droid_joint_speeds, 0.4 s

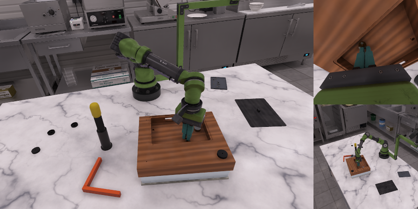R joints 29 56 66 86 151 -90 111, 478 72 90, 1 -7 -100, -65 -76 4, 6. Camera 941 -127 592, -80 16 -58, 23 97 -5

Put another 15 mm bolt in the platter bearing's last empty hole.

[0.00, 0.00, 0.00, 0.00, 0.00, 0.00, 0.00, 0.78]
